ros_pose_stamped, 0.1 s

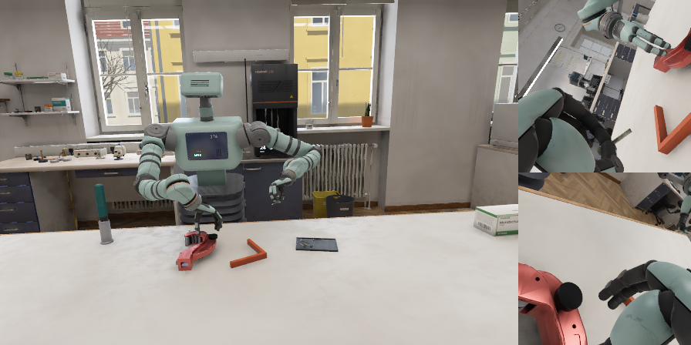R 495 29 83, 1 0 -100, -50 87 0, 56, tips 13 5 104, 18 73 105, 3 74 105. L 416 287 143, 59 -9 -80, -55 68 -48, 0, tips 15 -34 90, 16 -46 91, 6 -37 57. Base. Camera 1520 168 515, -97 5 -22, 6 100 -3
right_pose: {position: {x: 0.4947, y: 0.0294, z: 0.0827}, orientation: {x: -0.260, y: 0.966, z: -0.002, w: 0.003}}
right_gripper: {position: 0.0560}
right_thumb: {thumb_x: 0.0127, thumb_y: 0.0049, thumb_z: 0.1044}
right_index: {index_x: 0.0176, index_y: 0.0731, index_z: 0.1053}
right_middle: {middle_x: 0.0029, middle_y: 0.0739, middle_z: 0.1053}
left_pose: {position: {x: 0.4163, y: 0.2867, z: 0.1430}, orientation: {x: -0.364, y: 0.877, z: -0.161, w: 0.268}}
left_gripper: {position: 0.0000}
left_thumb: {thumb_x: 0.0154, thumb_y: -0.0343, thumb_z: 0.0902}
left_index: {index_x: 0.0157, index_y: -0.0456, index_z: 0.0913}
left_middle: {middle_x: 0.0057, middle_y: -0.0373, middle_z: 0.0565}
base: {forward: 0.0000, left: 0.0000, turn_left: 0.000}

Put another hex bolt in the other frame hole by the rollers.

right_pose: {position: {x: 0.4948, y: 0.0294, z: 0.0826}, orientation: {x: -0.259, y: 0.966, z: -0.002, w: 0.002}}
right_gripper: {position: 0.0556}
right_thumb: {thumb_x: 0.0129, thumb_y: 0.0056, thumb_z: 0.1043}
right_index: {index_x: 0.0176, index_y: 0.0728, index_z: 0.1053}
left_pose: {position: {x: 0.4083, y: 0.2386, z: 0.1352}, orientation: {x: -0.314, y: 0.897, z: -0.176, w: 0.258}}
left_thumb: {thumb_x: 0.0160, thumb_y: -0.0361, thumb_z: 0.0893}
left_index: {index_x: 0.0157, index_y: -0.0446, index_z: 0.0901}
left_middle: {middle_x: 0.0057, middle_y: -0.0373, middle_z: 0.0562}
base: {forward: 0.0000, left: -0.0001, turn_left: 0.000}
